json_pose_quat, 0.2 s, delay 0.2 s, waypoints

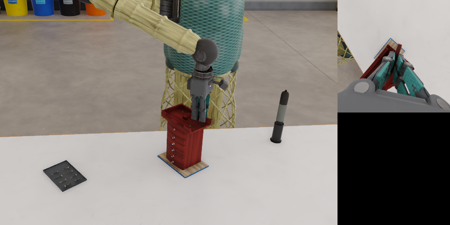R 706 -30 231, 0 0 -100, 91 -40 0, 8. Base. Camera 1823 -93 854, -87 -4 -49, -6 100 3
{"arm": {"position": [0.706, -0.030, 0.231], "rotation": [0.001, 0.838, 0.546, -0.002], "gripper": 0.008}, "base": [0.000, 0.000, 0.000]}

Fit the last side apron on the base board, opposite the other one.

{"arm": {"position": [0.712, -0.028, 0.235], "rotation": [0.000, 0.746, 0.666, -0.002], "gripper": 0.000}}
